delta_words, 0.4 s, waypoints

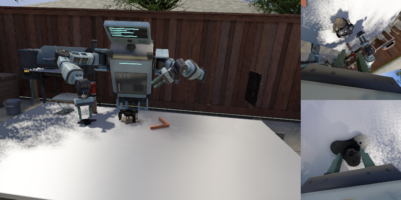R -397 479 1206, 11 98 -15, -84 0 -55, 55. L 37 263 1271, -78 62 1, -51 -63 -58, 34. Base. Camera 522, 1 28 96, 100 -5 0

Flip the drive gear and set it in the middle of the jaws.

R right 1 down 13 near 2 tipaway 0 open 2 B500500500
